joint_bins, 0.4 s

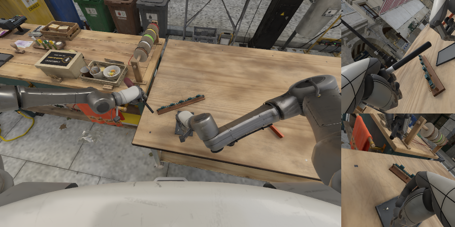R joints 59 45 -110 129 0 -69 100, 434 -55 42, 0 0 -100, 89 45 0, 0, tips 18 42 121, 20 60 121, 7 47 73, -11 43 65. L joints 54 64 -90 99 -98 -12 158, 579 142 93, 42 -30 -86, -41 78 -47, 0, tips 23 -67 114, 22 -45 68, 6 -43 69, -11 -40 64. Torso joints 758. Base. Head 0 58. Camera 124 2 682, 53 0 -85, 0 -100 0

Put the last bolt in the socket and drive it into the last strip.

128 128 128 128 128 128 128 7 127 123 129 127 132 130 127 129 133 128 128 134 132 128 124 127 121 127 139 0 128 128 128 128 128 128 128 128 128 128 128 128 128 128 128 128 128 128
